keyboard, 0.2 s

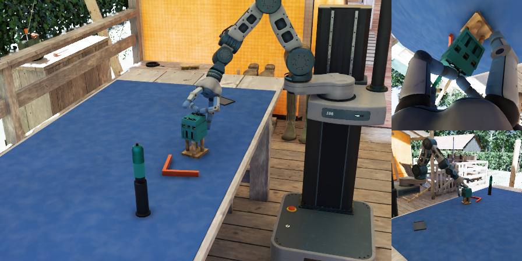R -14 669 1680, -40 72 -56, 81 0 -58, 3, tips 0 -11 127, 98 0 156, 0 11 127, -97 0 156. Base. Camera 823, -1 40 92, 100 3 0

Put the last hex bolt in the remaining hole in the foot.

> a1 f1 w1 k1 j1 x3
